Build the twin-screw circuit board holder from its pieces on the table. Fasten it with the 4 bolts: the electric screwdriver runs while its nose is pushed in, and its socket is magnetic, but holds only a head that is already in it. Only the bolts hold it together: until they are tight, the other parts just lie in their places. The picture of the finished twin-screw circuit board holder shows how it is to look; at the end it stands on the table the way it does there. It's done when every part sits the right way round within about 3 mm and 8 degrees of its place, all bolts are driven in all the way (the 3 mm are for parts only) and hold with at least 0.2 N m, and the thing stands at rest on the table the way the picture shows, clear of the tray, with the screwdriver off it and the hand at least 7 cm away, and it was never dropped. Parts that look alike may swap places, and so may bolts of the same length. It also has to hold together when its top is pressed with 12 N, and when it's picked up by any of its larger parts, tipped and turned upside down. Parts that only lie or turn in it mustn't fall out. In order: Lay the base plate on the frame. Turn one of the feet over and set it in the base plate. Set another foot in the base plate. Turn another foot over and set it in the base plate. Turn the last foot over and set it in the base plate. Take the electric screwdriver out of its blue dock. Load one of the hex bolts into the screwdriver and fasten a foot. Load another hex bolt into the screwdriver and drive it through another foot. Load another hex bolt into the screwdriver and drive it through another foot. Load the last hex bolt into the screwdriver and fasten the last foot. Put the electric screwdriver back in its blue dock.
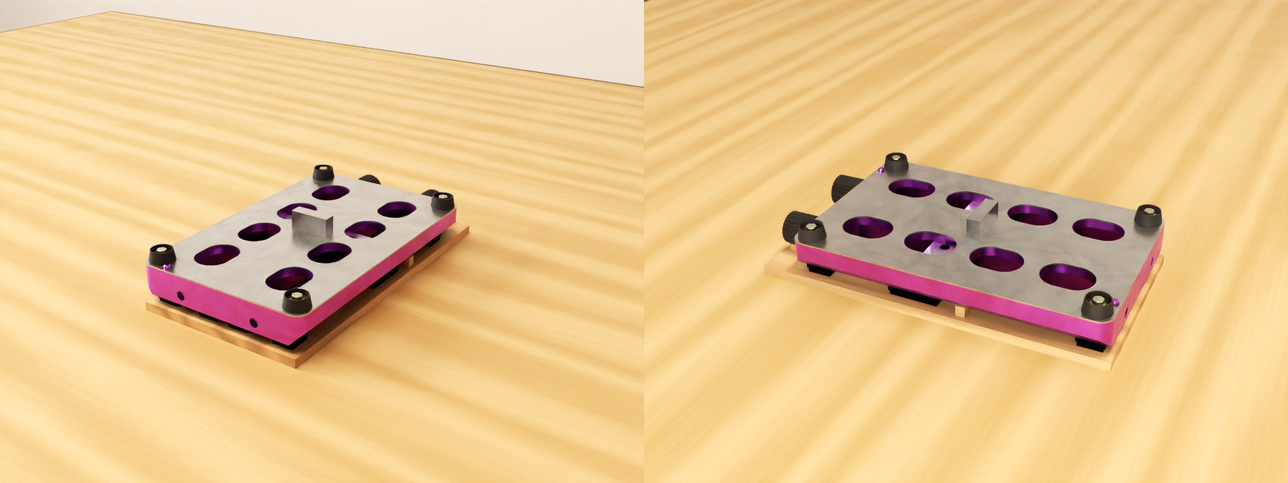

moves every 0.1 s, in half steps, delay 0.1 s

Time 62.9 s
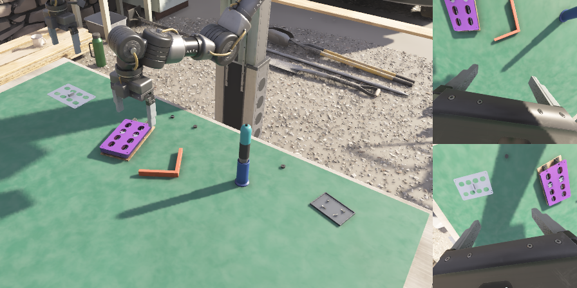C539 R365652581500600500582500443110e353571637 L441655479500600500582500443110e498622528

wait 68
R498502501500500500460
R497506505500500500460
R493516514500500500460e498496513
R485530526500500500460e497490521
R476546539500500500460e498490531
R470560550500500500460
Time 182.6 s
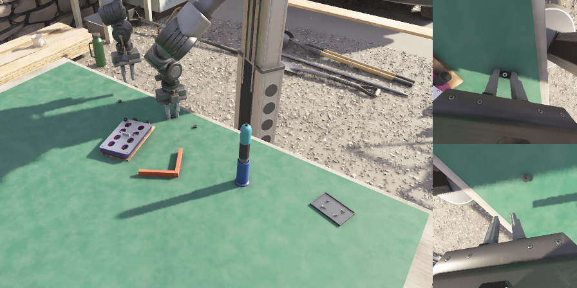C539 R405711628500600500410500457024e391599671 L455725580500600500591500542024e467619531

L500496500500500500487
hold
hold
hold
hold
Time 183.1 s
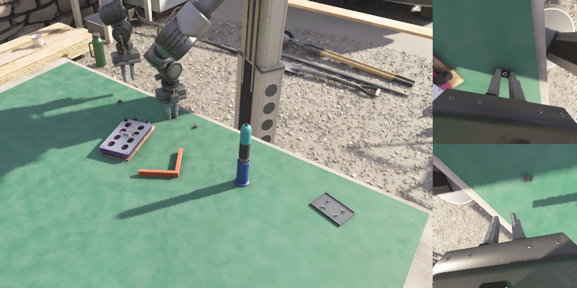C539 R405711628500600500410500457024e391599671 L455724580500600500591500542014e467619530

R496496490 L500498500
R492494478 L500492500
R485492455 L499478498
R476496436 L499466496500498500500
R470498423 L492454488500492500500
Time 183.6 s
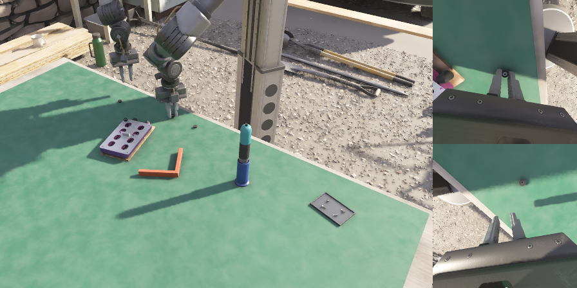C539 R403710624500600500410500457024e391599668 L455723580500600500591500542014e467618530

R470504423 L485446476500486500500
R479506439 L469446458500478500500
R487506461 L457454445500470500500
R493504482 L444466430500460500500
R496500493 L441478424499458498500
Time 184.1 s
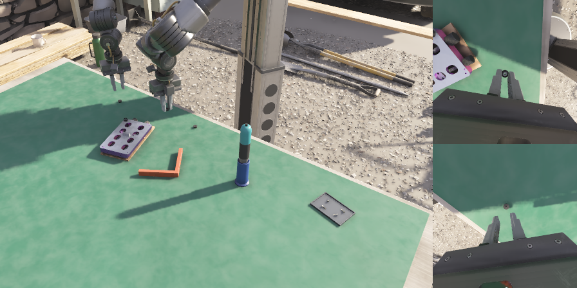C539 R398711609500600500410500457024e395599654 L449711573500600500584500555014e465611521

R499500498 L445490428500460500500
L452496439500466500500
L466500455500474500500
L478502472498484501500
L488502486
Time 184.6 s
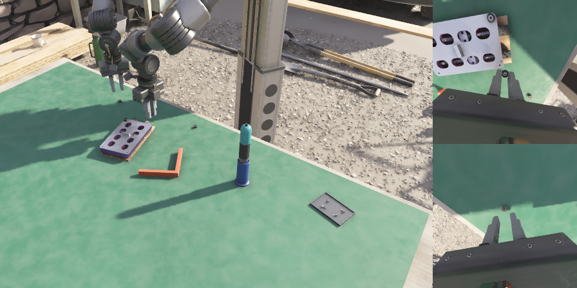C539 R397711608500600500410500457024e395600653 L437708557500600500563500578014e467606514

hold
L500500500500500500500
hold
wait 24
L500502500
L498506501
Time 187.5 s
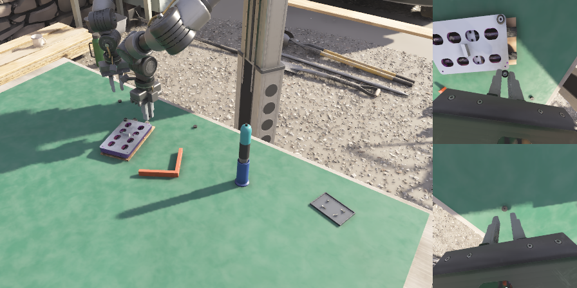C539 R397711608500600500410500457024e395600653 L436708555500600499561501580014e467606514

L498514501
L498522501
L498530501
L498532501
L500530500
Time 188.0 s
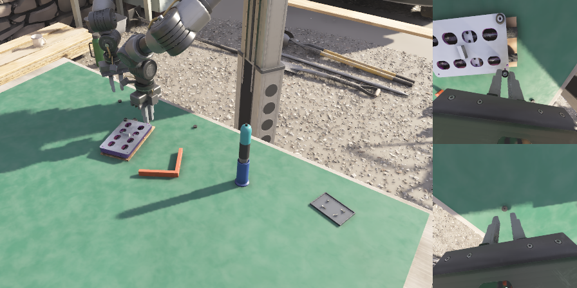C539 R397711608500600500410500457024e395600653 L435712555500600499561500580014e467608516

L502522499
L502512499
L500506500
hold
hold
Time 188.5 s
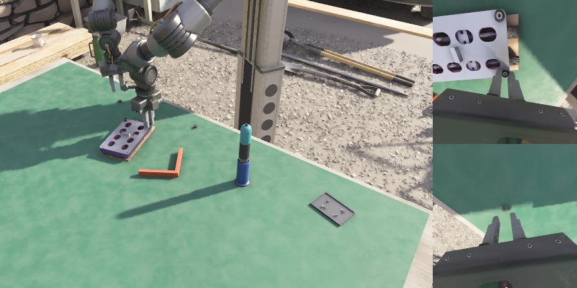C539 R397711608500600500410500457024e395600653 L435717555500600499561501579014e468611518

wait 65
L500504500500500500515
L500504500500500500510
hold
hold
hold
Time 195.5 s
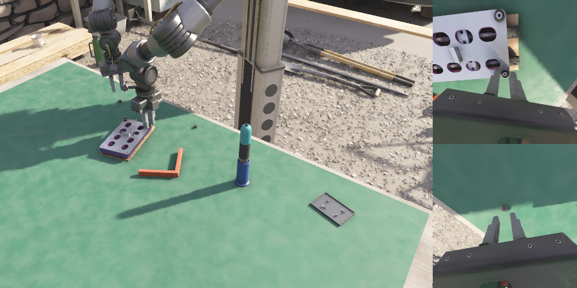C539 R397711608500600500410500457024e395600653 L435717555500600499561501579024e468611518

R500506500 L501494502
R501512502 L501488502
R503526500 L500482500
R501540502 L499476498
R501550502 L500476497
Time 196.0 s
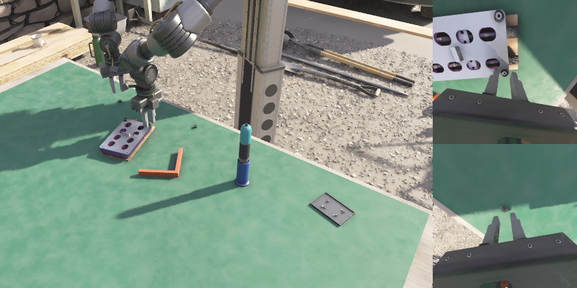C539 R397714608500600500410500457024e398603651 L435715555500600499561501579024e467609517

R498550501 L502480499
R503540500 L503488500
R500530500
R500518500 L500498500
R500510500
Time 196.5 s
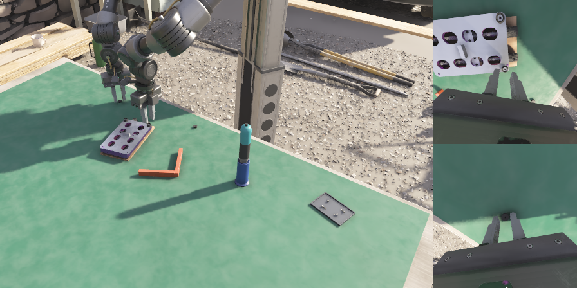C539 R397724608500600500410500457024e402609649 L436711555500600499561501579024e467608515

hold
R500502500
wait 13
R500500500
R500496500
R500492500
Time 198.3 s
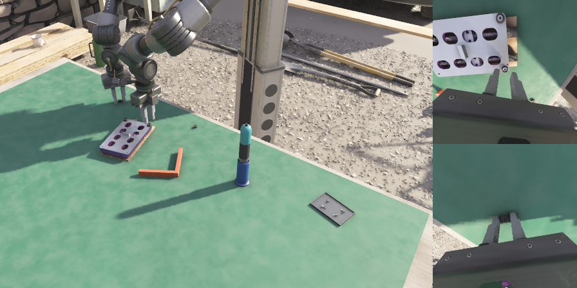C539 R397725608500600500410500457024e403609648 L436711555500600499561501579024e467608515

R500492500
hold
hold
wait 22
R500500500500500500488
hold
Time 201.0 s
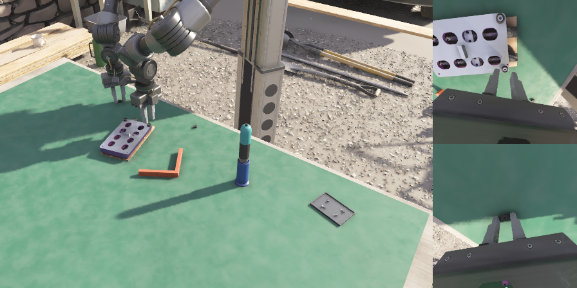C539 R397724608500600500410500457024e402609649 L435711555500600499561501579024e467608515

hold
hold
R500498500 L500500500503500500496
R500494500 L498498504508502503500
R500484500 L497494508519506510500
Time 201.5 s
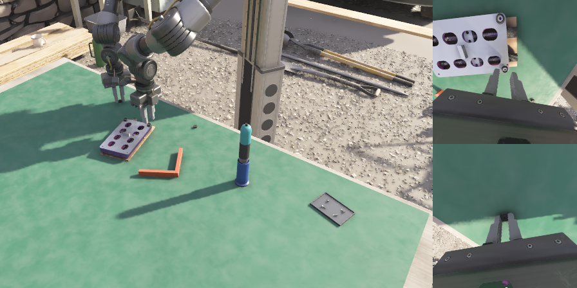C539 R397724608500600500410500457015e402609649 L435711555500600500561500579020e467608515

R500470500 L493488514534512518500
R503456497493500495500 L490480519549516526500
R511446491480500489500 L486474523561520534500
R517442483462500480500 L484468527568522541500
R526446478444500472500 L481462530570522550500
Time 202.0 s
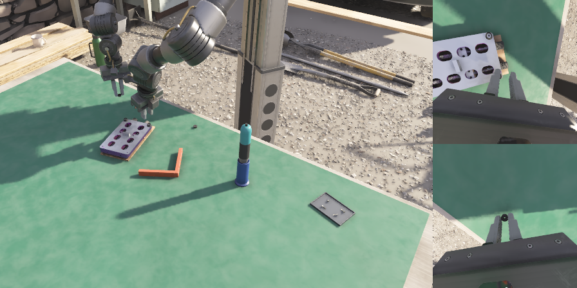C539 R398715606504600492410500457015e397603655 L433708559484592536571485569020e480608502

R532450472427500465500 L482458529571520554500
R536452468418500460500 L483458526570516556500
R538450467411500459500 L484456522568514557500
R538450467408500458500 L486456520567510558500
R537450470409500460500 L486458520561508555500
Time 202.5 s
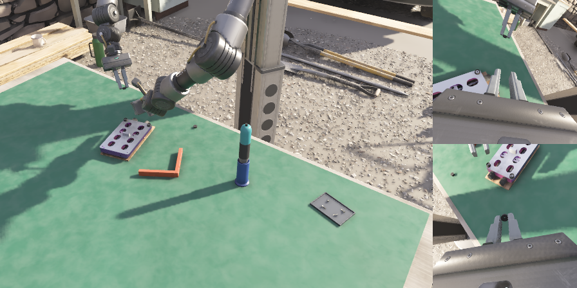C539 R407703599531571437410501457015e394606685 L429697566462544581587487548020e498616497

R536450471412502460500 L485466529551504546500
R536454474420502463500 L482474534539502535500
R537466470437500470500 L483484539525500523500
R535476461455500479500 L485492534513500512500
R531488454474500488500 L488498526
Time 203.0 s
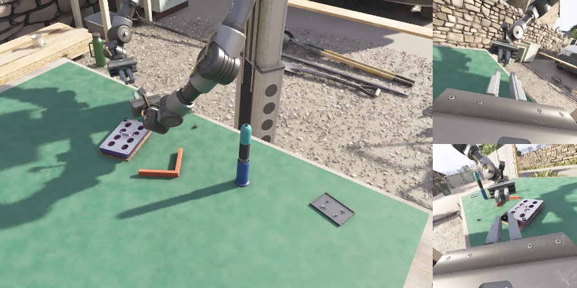C539 R416692590543506410410500457015e414630686 L424691574457501590590500543020e498631514

R526496456488502495500 L492498515
R518498466
R511500480
hold
hold
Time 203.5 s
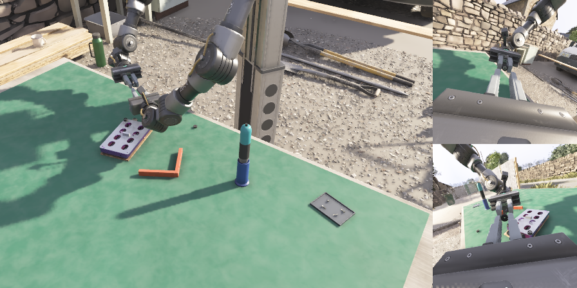C539 R420691583542500409409500458015e418633680 L423691576457500590590500543020e497632516

hold
hold
L500500500
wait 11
L500500503
L498500507
L493502514
L490502519
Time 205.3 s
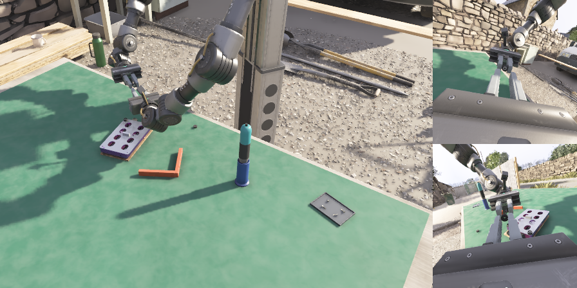C539 R420691583542500409409500458015e418633680 L423691577457500590590500543020e496632516

L488500523
L487500525
L488500523
L492500518
L496500511
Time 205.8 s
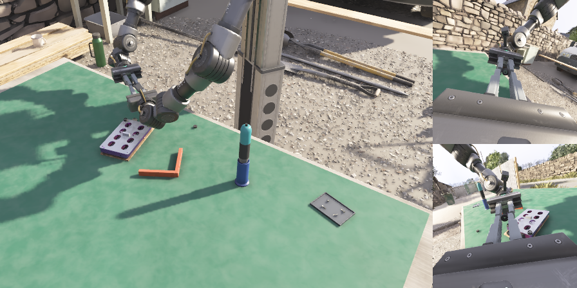C539 R420691583542500409409500458015e418633680 L420691582457500590590500543020e494633519

L498500504
L500500503
L498500501500500500491
hold
hold
hold
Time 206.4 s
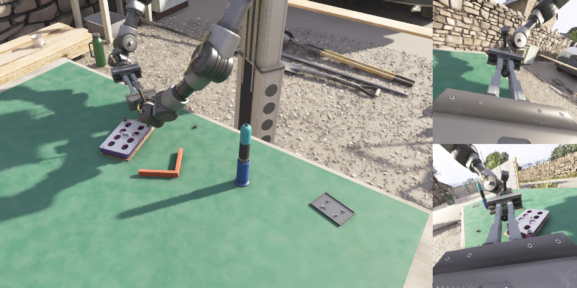C539 R420691583542500409409500458015e418633680 L420691583457500590590500543014e494633520

hold
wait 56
R502500499500498500514
R502500499500498500509
hold
hold
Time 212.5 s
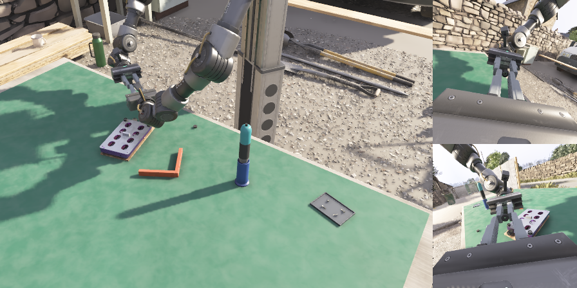C539 R420691583543500410410500457024e418633680 L420691583457500590590500543014e494633520

hold
R498500501
R497500505 L501500502
R492500518 L503500497
R485500532 L505500493
R477500549 L504500486499500498500
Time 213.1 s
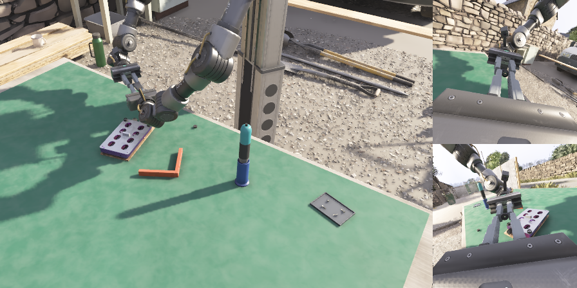C539 R419691585543500410410500457024e417633681 L420691583457500590590500543014e494633520

R470500563 L505500482495500497500
R466502577 L502502466482500492500
R466504588 L502502448468500485500
R470508584 L498508422453500477500
R475512575 L500514402440502470500
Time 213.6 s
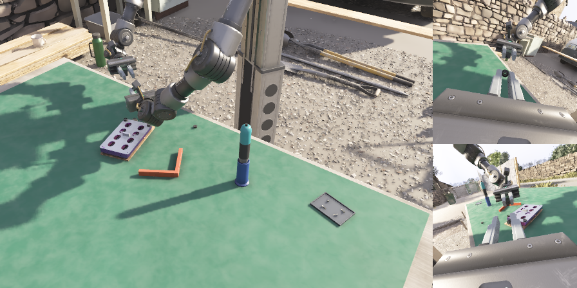C539 R411692603543500410410500457024e415630690 L421691575457516589590500543014e495628511

R485514556 L500520388431502467500
R490512538 L502524381424502465500
R496508520 L503530378423500464500
L501532377423500464500
L503538378425500462500
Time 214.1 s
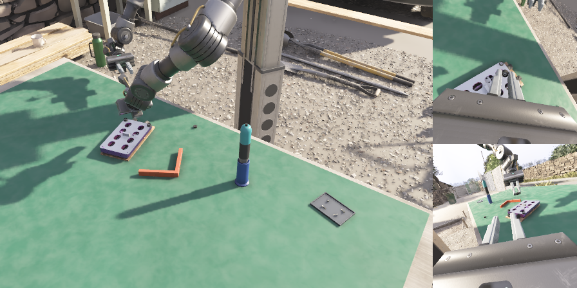C539 R408694613543500410410500457024e416631694 L421698544472577557590500544014e485600493

L502540381425502462500
L503540388429500464500
L502536402437500470500
L502528429452500478500
L500520455467500484500
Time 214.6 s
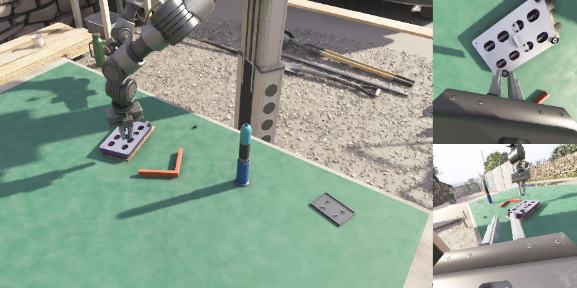C539 R408694613543500410410500457024e416631694 L422707519496600508590500543014e467593504

L500510476482500492500
L499506493492500497500
hold
L500502503
hold
